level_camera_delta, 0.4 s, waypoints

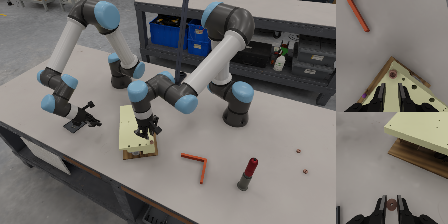R -418 842 802, 51 80 31, 57 -4 -82, 18. L -108 754 639, 6 100 8, -71 10 -69, 22. Camera 911, -2 69 72, 100 2 0

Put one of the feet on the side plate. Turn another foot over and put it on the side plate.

R559461488463492534494 L470477520539488471512
